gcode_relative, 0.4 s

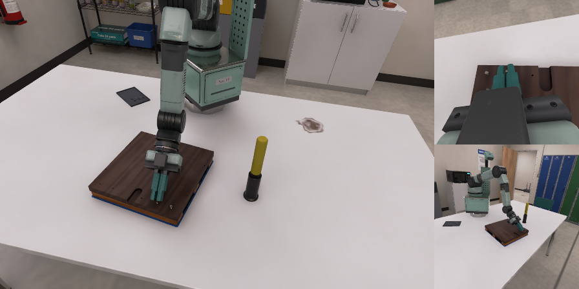R 434 447 70, 53 59 -61, 74 -67 0, 6. Camera 597 930 684, -45 -62 -65, -83 55 5

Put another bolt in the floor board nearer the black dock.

G91 G1 X-0.4 Y0.4 Z-0.4 A0.2 B0.1 C0.0 S21.3
